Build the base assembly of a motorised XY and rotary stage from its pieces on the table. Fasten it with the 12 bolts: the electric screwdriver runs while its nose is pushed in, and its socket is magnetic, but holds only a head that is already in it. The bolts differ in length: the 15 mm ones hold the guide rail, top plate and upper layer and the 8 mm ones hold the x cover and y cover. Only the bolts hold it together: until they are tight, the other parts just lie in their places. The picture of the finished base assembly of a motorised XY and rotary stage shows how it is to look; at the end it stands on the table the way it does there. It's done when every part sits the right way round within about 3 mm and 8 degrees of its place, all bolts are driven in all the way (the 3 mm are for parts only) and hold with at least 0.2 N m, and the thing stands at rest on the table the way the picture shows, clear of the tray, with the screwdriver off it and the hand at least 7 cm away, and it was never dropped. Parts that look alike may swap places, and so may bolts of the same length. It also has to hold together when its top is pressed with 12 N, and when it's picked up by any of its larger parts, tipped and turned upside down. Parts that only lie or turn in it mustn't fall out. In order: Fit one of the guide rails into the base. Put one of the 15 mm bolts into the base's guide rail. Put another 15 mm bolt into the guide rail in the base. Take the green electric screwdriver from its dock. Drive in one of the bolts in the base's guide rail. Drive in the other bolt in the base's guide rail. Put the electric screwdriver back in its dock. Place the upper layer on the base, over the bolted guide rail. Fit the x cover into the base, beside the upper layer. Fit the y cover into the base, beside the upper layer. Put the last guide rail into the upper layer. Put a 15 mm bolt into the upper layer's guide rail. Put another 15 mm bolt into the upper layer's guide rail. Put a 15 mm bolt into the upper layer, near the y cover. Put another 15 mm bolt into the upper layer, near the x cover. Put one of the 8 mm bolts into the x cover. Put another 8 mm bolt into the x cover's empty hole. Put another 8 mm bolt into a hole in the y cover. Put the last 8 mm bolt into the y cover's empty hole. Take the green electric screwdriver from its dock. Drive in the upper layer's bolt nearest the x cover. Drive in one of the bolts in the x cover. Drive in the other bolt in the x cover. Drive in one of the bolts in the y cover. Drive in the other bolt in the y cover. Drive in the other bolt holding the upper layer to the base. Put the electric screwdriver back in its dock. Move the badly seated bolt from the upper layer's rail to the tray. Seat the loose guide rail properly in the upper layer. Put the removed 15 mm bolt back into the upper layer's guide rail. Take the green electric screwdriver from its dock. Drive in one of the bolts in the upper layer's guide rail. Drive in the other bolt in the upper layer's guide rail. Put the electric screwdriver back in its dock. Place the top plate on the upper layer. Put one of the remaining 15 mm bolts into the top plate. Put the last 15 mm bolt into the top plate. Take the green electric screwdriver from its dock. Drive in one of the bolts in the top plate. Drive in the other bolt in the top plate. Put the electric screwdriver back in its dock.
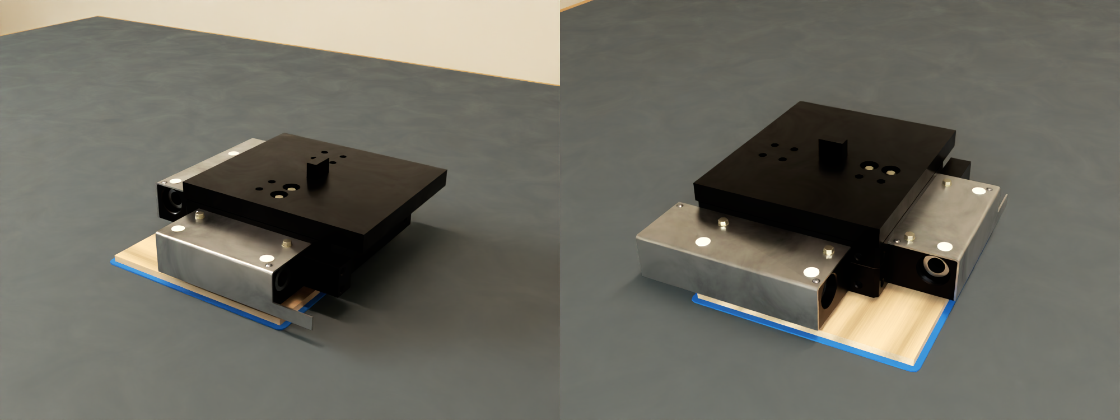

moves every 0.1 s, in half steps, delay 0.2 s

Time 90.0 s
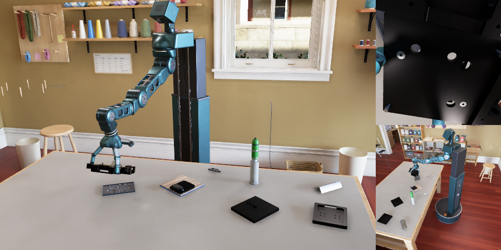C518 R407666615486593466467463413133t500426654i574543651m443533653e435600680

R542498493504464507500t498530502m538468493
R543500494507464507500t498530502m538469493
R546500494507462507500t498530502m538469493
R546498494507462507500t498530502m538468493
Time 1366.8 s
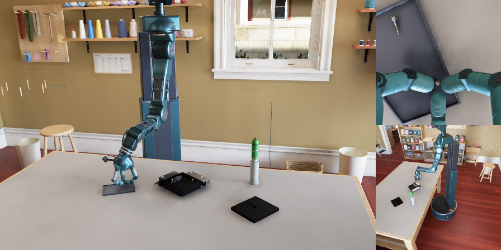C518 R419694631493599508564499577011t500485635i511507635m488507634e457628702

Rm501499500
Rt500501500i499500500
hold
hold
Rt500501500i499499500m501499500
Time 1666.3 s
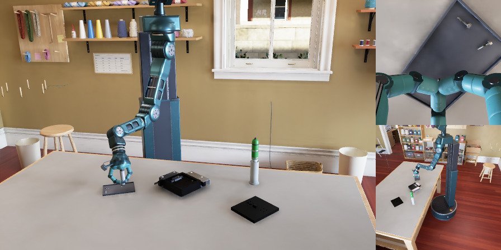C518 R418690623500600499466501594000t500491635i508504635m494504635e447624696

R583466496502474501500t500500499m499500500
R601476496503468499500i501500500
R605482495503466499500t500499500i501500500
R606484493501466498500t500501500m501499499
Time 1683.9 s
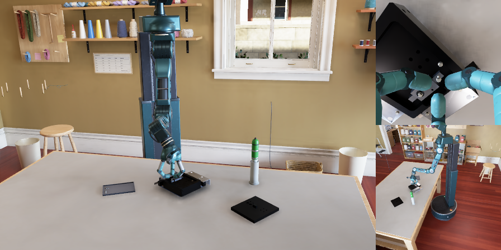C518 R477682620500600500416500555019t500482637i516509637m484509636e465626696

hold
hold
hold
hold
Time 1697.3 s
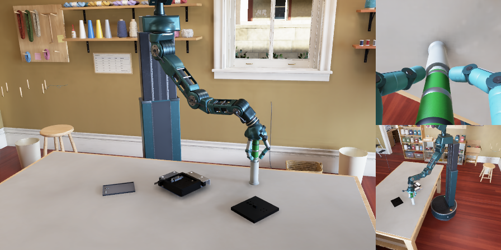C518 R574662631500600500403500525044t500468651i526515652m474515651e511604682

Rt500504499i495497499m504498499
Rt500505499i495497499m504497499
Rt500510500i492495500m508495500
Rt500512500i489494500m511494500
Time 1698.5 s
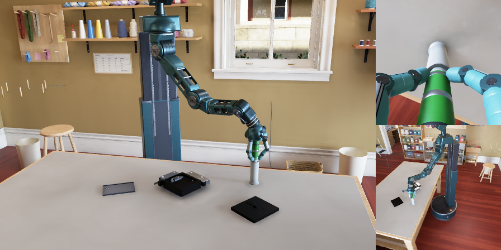C518 R575663631500600500403500525024t500479651i518510651m482510651e511604682

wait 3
Rm527484481
Rm527484481
Rm527484481
Rm527484481
Rm527484481
Rm527483481
Rm527483481
Rm527483481
Rm527483481
Ri473483480m527483481
Ri473483480m527483481
Ri473483480m527483481
Ri473483480m527483481
Ri473483480m527483481
Ri473483480m527483481
Ri473483480m527483481
Ri473483480m527483481
Ri473483480m527483481
Ri473483480m527483481
Ri473483480m527483481
Ri473483480m527483481
Ri473483480m527483481
Ri473483480m527483481
Ri473483480m527483481
Ri473483480m527483481
Ri473483480m527483481
Ri473483480m527483481
Ri473483480m527483481
Ri473483480m527483481
Ri473482480m526482481
Ri473482480m526482481
Ri473482480m526482481
Ri473482480m526482481
Ri473482480m526482481
Ri473482480m526482481
Ri473482480m526482481
Ri473482480m526482481
Ri473482480m526482481
Ri473482480m526482481
Ri473482480m526482481
Ri473482480m526482481
Ri473482480m526482481
Ri473482480m526482481
Ri473482480m526482481
Ri473482480m526482481
Ri473482480m526482481
Ri473482480m526482481
Ri473482480m526482481
Ri473482480m526482481
Ri473482480m526482481
Ri473482480m526482481
Ri473482480m526482481
Ri474482480m526481481
Ri474482480m526481481
Ri474482480m526481481
R500496500i474482480m526481481
R500482500i474482480m526481481
R500466500i474481480m526481481
R500450500i474481480m526481481
R500438500i474481480m526481481
R500420500t500524486i474481480m526481481
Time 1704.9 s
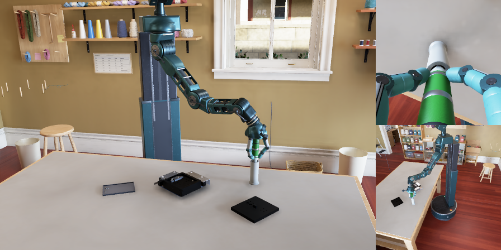C518 R575660631500600500403500525024t500479651i518510651m482510651e511604682

R498404499i474481480m526481481
R496394501i474481480m525481481
R485398499i474481480m525481481
R452432499500506500500i474481480m525481481
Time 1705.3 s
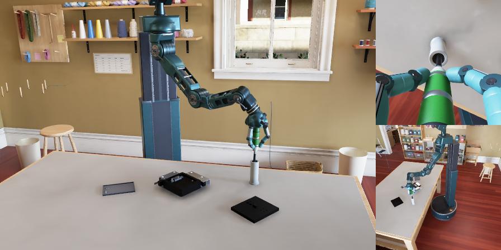C518 R575645631500600500403500525024t500479651i518510651m482510651e512602681

R415472497502512501500i474481480m525481481
R394502496502514501500i474481480m525481481
R390508495502514501500i474481480m525481481
R389514497501514503500i474481480m525481481
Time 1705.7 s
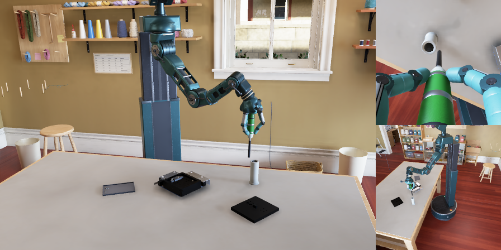C518 R566631630500600500404500529024t500479651i518510651m482510651e509603679

R392514495499514502500i474481480m525481481
R392516495500514500500i474481480m525481481
R391516497502514501500i474481480m525481481
R389514497502516501500i474481480m525481481
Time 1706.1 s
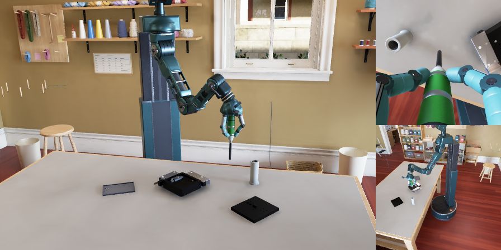C518 R544633629500600500408500538024t500479651i518510651m482510651e497612681

R389514497501516503500i474481480m525481481
R390514495499514502500i474481480m525481481
R394514496499514502500i474481480m525481481
R394512496500514500500i474481480m525481481
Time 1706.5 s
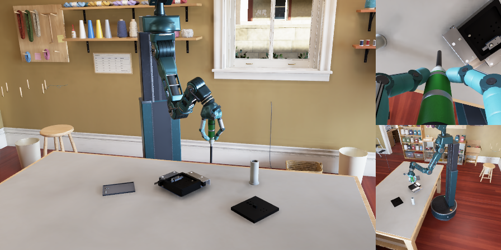C518 R521636628501600500412500548024t500479651i518510651m482510651e485619685

R396512497502514501500i474481480m525481481
R398512495502514501500i474481480m525481481
R408514497499512502500i474481480m525481481
R434520497499508502500i474481480m525481481
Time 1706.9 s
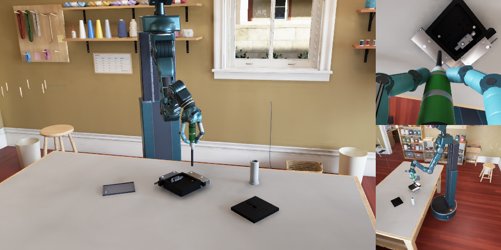C518 R499639627501600500417501556024t500479651i518510651m482510651e474622688

R463524498499504502500i474481480m525481481
R487518500i474481480m525481481
R496506501500502500500i474481480m525481481
Ri474481480m525481481
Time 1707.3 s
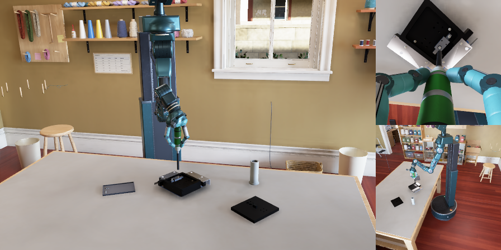C518 R485644627500600500421500561024t500479651i518510651m482510651e468624691

Ri474481480m525481481
Ri474481480m525481482
R502498501i474481480m525481482
Ri474481480m525481482
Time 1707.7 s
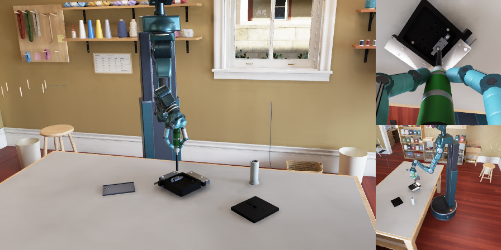C518 R484645627500600500422500562024t500479651i518510651m482510651e468624692

Ri474481481m525481482
Ri474481481m525481482
Ri474481481m525481482
Ri474481480m525481482
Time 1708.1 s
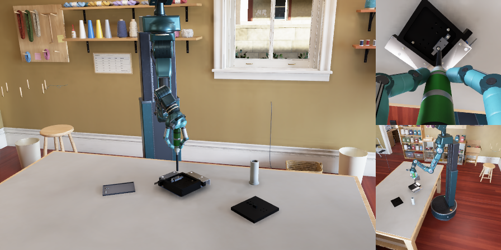C518 R484645627500600500422500562024t500479651i518510651m482510651e468624692

Ri474481480m525481482
Rt500525486i474481481m525481482
Ri474481481m525481482
Ri474481481m525481482
Ri474481481m525480482
Ri474481481m525480482
Ri474481481m525480482
Ri474481481m525480482
Ri474481481m524480482
Ri474481481m524480482
R500506500i474481481m524480482
R500518500499500497500i474481481m524480482
R499526502i474481481m524480482
R499526502499500497500i475481481m524480482
R499516502i475481481m524480482
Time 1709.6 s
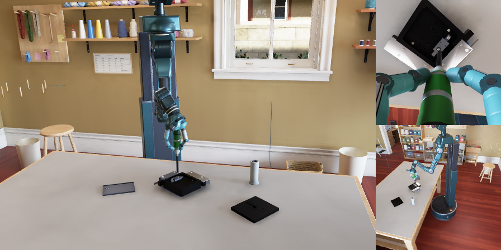C518 R484647627501600500422501562024t500479651i518510651m482510651e468625693

Ri475481481m524480482
Ri475481481m524480482
Ri475481481m524480482
R500498500i475481481m524480482
Ri475481481m524480482
Ri475481481m524480482
Ri475481481m524480482
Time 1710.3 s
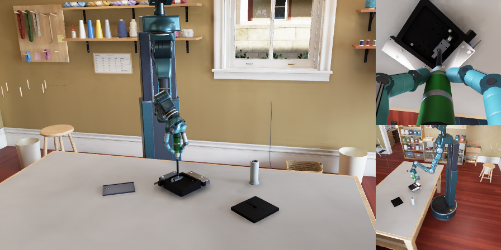C518 R484650627502600500422502562024t500479651i518510651m482510651e468626695

Ri475481481m524480482
Ri475481481m524480482
Ri475481481m524480482
Ri475481481m524480482
Ri475481481m524480482
Ri475481481m524480482
Ri475481480m524480482
Ri475481480m524480482
Ri475481480m524480482
R502498501i475481481m524480482
Ri475481481m524480482
Ri475481481m524480482
Ri475481481m524480482
Ri475481481m524480482
Ri475481481m524480482
Rt500525485i475481481m524480482
R500502500i475481481m524480482
R500508500i475481481m524480482
R500508500i475480481m524480482
R500506500i475480481m524480482
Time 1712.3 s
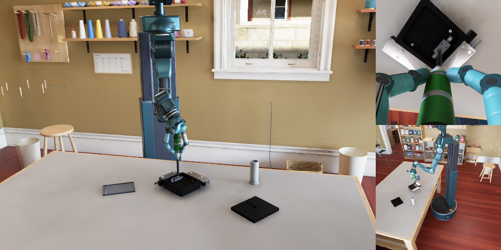C518 R485651627502600500422502562024t500480651i518510651m482510651e468626695

R500504500i475480481m524480482
R499506502i475480481m524480482
R499508502t500525486i475480481m524480482
Rt500524486i475480481m524480482
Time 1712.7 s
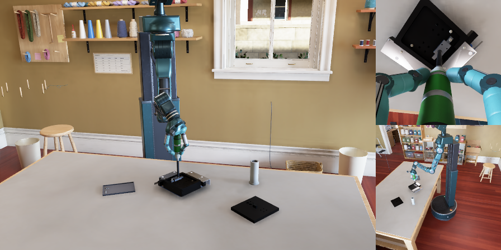C518 R485652627502600500422502562024t500480651i518510651m482510651e468626696

R500510500i475480481m524480482
R500510500i475480481m524480482
R500510500t500525486i475480481m524480482
R500510500i475480481m524480482
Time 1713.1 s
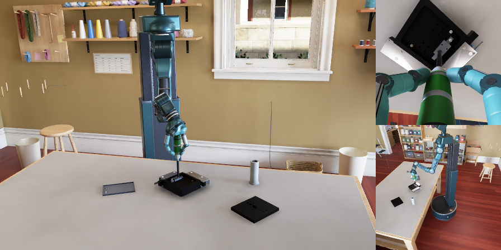C518 R485653627502600499422502562024t500480651i518510651m482510651e468626696

Ri475480481m524480482
R500510500t500524486i475480481m524480482
R500510500i475480481m524480482
R499512502t500525486i475480481m524480482
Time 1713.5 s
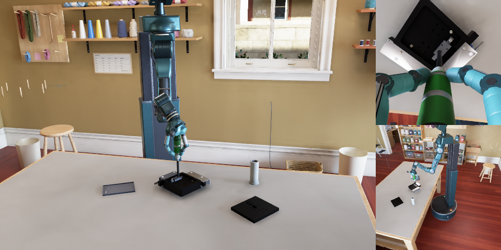C518 R485653627502600499422502562024t500480651i518510651m482510651e468626696

Ri475480481m524480482
R500512500t500524486i475480481m524480482
R500512500i475480481m524480482
Rt500525486i475480481m524480482
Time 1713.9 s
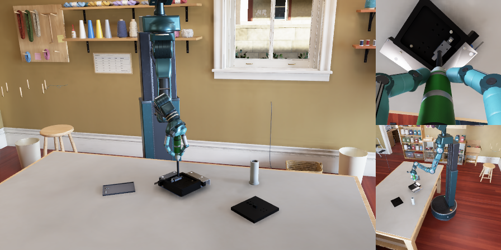C518 R485654627502600499422502562024t500480651i518510651m482510651e468626697

Ri475480481m524480483
Rt500524486i475480481m524480482
R499512502i475480481m524480482
Ri475480481m524480482
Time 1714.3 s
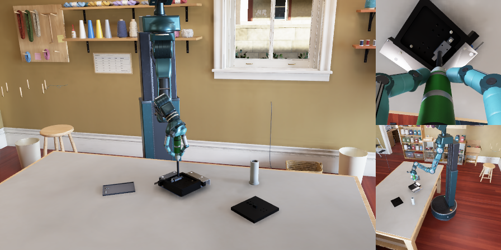C518 R485654627502600499422502562024t500480651i518510651m482510651e468626697

Ri475480481m524480482
R500512500i475480481m523480482
Ri475480481m523480482
Ri475480481m523480483
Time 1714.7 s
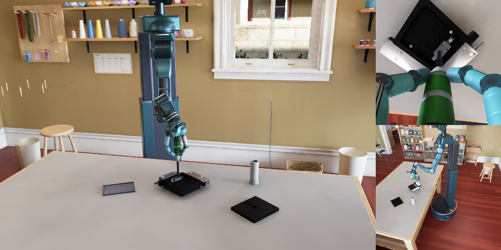C518 R485654627502600499422502562024t500480651i518510651m482510651e468626697

Ri475480481m523480483
R499512502i475480481m523480483
Ri475480481m523480483
R499512502i475480481m523480483
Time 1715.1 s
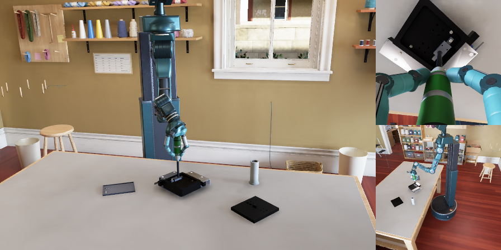C518 R485654627502600499422502562024t500480651i518510651m482510651e468626697

R500512500i475480481m523480483
R500514500i475480481m523480483
Ri475480481m523480483
Ri475480481m523480483
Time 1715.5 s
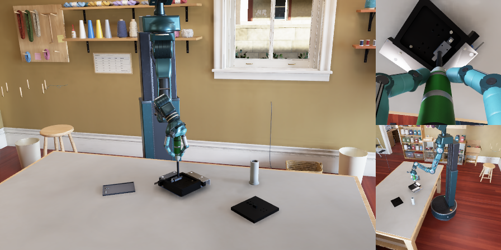C518 R485654627502600499422502562024t500480651i518510651m482510651e468626697

Ri475480481m523480483
Ri476480481m523480483
Ri476480481m523480483
Ri476480481m523480483
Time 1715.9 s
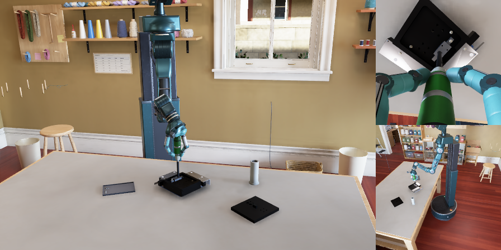C518 R485654627502600499422502562024t500480651i518510651m482510651e468626697

Ri476480481m523480483
Ri476480481m523480483
Ri476480481m523480483
Rt500525486i475480481m523480483
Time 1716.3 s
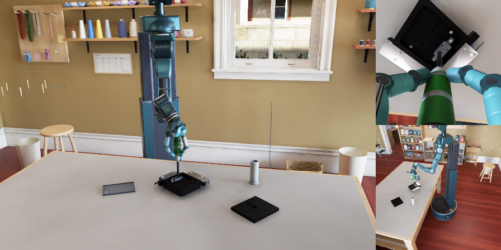C518 R485655627502600499422502562024t500480651i518510651m482510651e468626697

Ri475480481m523480483
Rt500524487i475480482m523480483
R499512502i475480481m523480483
Rt500524486i475480481m523480483
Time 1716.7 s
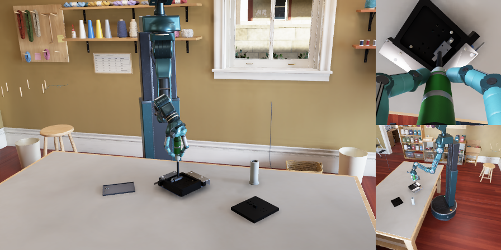C518 R485655627502600499421502562024t500480651i518510651m482510651e468626697

Ri475480481m523480483
Ri475480481m523480483
Ri475480481m523480483
R500514500i475480481m523480483
Ri475480481m523480483
Ri475480481m523480483
Ri475480481m523480483
R500512500i475480481m523480483
Ri475480481m523480483
Ri475480481m523480483
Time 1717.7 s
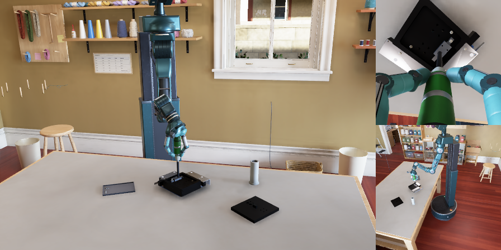C518 R485655627502600499422502562024t500480651i518510651m482510651e468626697

R499512502i475480481m523480483
Ri475480481m523480483
Ri475480481m523480483
Ri475480481m523480483
Ri475480481m523480483
Ri475480481m523480483
Ri475480481m523480483
Ri475480481m523480483
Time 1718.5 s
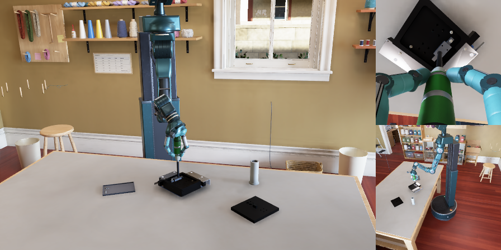C518 R485655627502600499422502562024t500480651i518510651m482510651e468626697

Ri475480481m523480483
Ri475480481m523480483
Ri475480481m523480483
Ri475480481m523480483
Ri475480481m523480483
Ri475480481m523480483
Ri475480481m523480483
Ri475480481m523480483
Ri475480481m523480483
Ri475480481m523480483
Ri475480481m523480483
Ri475480481m523480483
Ri475480481m523480483
Ri475480481m523480483
Ri475480481m523480483
Ri475480481m523480483
Ri475480481m523480483
Ri475480481m523480483
Ri475480481m523480483
Ri475480481m523480483
Ri475480481m523480483
Ri475480481m523480483
Ri476480481m523480483
Ri476480481m523480483
Ri476480481m523480483
Ri476480481m523480483
Ri476480481m523480483
Ri476480481m523480483
Ri476480481m523480483
Ri476480481m523480483
Ri476480481m523480483
Ri476480481m523480483
Ri476480481m523480483
Ri476480481m523480483
Ri476480481m523480483
Ri476480481m523480483
Ri476480481m523479483
Ri476480481m523479483
Ri476480481m523479483
Ri476480481m523479483
Ri476480481m523479483
Ri476480481m523479483
Ri476480481m523479483
Ri476480481m523479483
Ri476480481m523479483
Ri476480481m523479483
Ri476480481m523479483
Ri476480481m523479483
Ri476480481m523479483
Ri476480481m523479483
Ri476480481m523479483
Ri476480481m523479483
Ri476480481m523479483
Ri476480481m523479483
Ri476480481m523479483
Ri476480481m523479483
Ri476480481m523479483
R500498500i476480481m523479483
R500482500i476480481m523479483
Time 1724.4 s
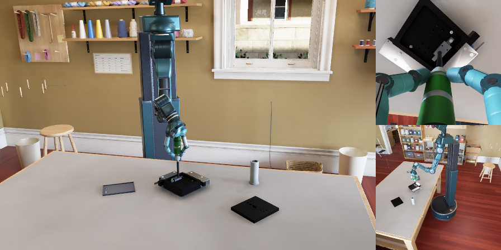C518 R485655627502600499422502562024t500480651i518510651m482510651e468627697

R495472496i476480481m523479483
R489464490t500525486i476480482m523479483
R475468479501500498500i476480482m523479483
R462482468i476480482m523479483
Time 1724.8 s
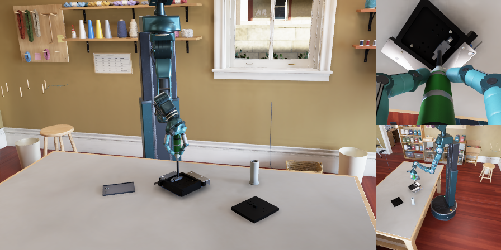C518 R484651626502600500422502562024t500480651i518510651m482510651e468626696

R466500470i476480482m523479483
R479514480i476480482m523479483
R492514493i476480482m523479483
Ri476480482m523479483
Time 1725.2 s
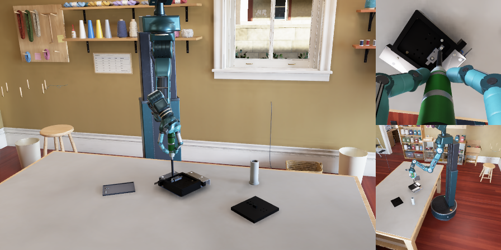C518 R478649621503600500422502562024t500480651i518510651m482510651e465623690

Ri476480482m523479483
Ri476480482m523479483
Ri476480482m523479483
Ri476480482m523479483
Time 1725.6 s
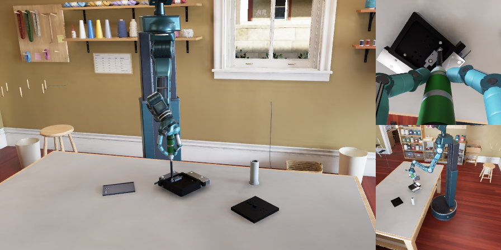C518 R477650620503600500422502562024t500480651i518510651m482510651e465623690

Ri476480482m523479483
R500498500i476480482m523479483
Ri476480482m523479483
Ri476480482m523479483
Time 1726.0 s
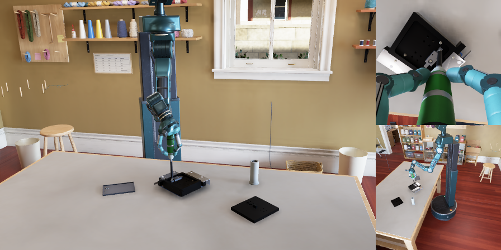C518 R477650620503600500422502562024t500480651i518510651m482510651e465623690

Ri476480482m523479483
Ri476480482m523479483
Ri476480482m523479483
R500500500i476479482m523479483
Ri476479482m523479483
Ri476479482m523479483
Ri476479481m523479483
Ri476479481m523479483
Ri476479481m523479483
Ri476479482m523479483
R500502500i476479482m523479483
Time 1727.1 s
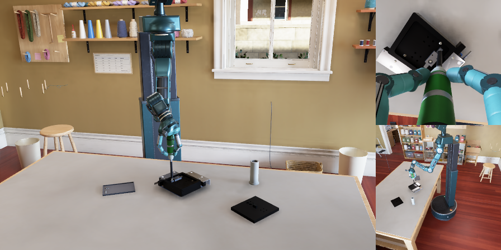C518 R477650620503600500422502562024t500480651i518510651m482510651e465623690

R500506500i476479481m523479483
R500508500i476479481m523479483
R500508500i476479482m523479483
R499506502i476479482m523479483
R499510502i476479481m523479483
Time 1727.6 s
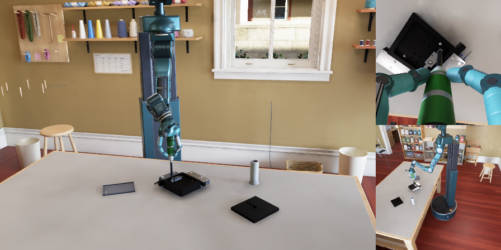C518 R477652620503600500422502562024t500480651i518510651m482510651e465624690

Ri476479481m523479483
R500510500i476479481m523479483
Ri476479482m523479483
R500508500i476479482m523479483
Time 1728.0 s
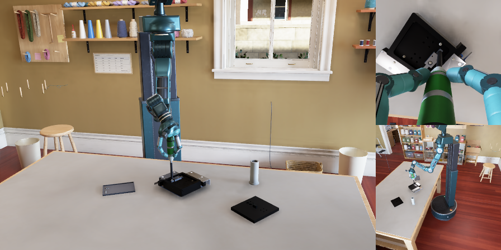C518 R477652620503600500422503562024t500480651i518510651m482510651e465624690

R500508500i476479482m523479483
R500510500i476479482m523479483
Ri476479482m523479483
R499510502i476479482m523479483
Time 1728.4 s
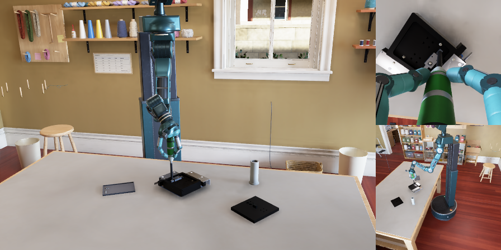C518 R477653620503600500422502562024t500480651i518510651m482510651e465624690

R499510502i476479482m523479483
R500510500i476479481m523479483
R500510500i476479481m523479483
R500510500i476479482m523479483
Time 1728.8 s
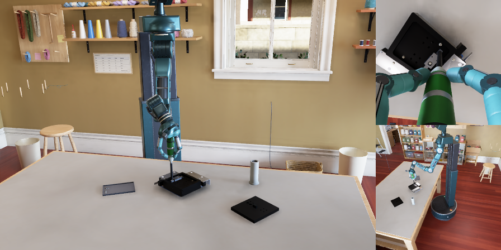C518 R477653620503600500422503562024t500480651i518510651m482510651e465624691

Ri476479482m523479483
R500510500i476479482m523479483
R500512500i476479482m523479483
Ri476479482m523479483
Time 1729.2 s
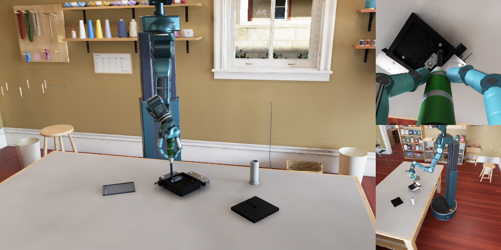C518 R477653620503600500422503562024t500480651i518510651m482510651e465624691

Ri476479481m523479483
Ri476479482m523479483
Ri476479482m523479483
R500512500i476479482m523479483
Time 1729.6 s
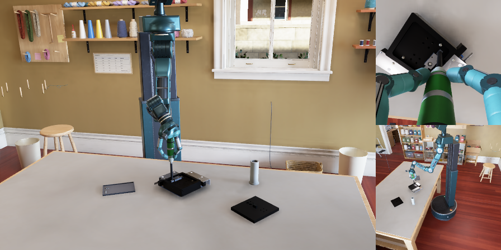C518 R477654620503600500422503562024t500480651i518510651m482510651e465624691

Ri476479482m523479483
Ri476479481m523479483
Ri476479482m523479483
Ri476479482m523479483
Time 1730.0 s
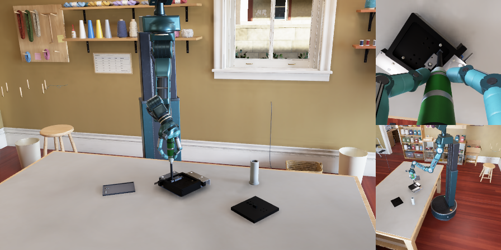C518 R477654620503600500422503562024t500480651i518510651m482510651e465624691

Ri476479481m523479483
R499512502i476479481m523479483
Ri476479482m523479483
Ri476479482m523479483
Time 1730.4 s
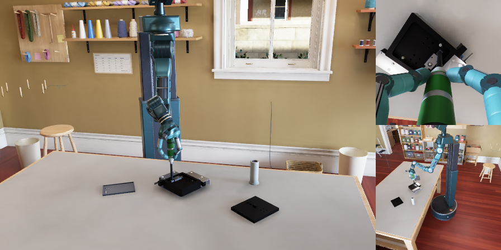C518 R477654620503600500422502562024t500480651i518510651m482510651e465624691

R500512500i476479481m523479483
Ri476479481m523479483
Ri476479482m523479483
Ri476479482m523479483
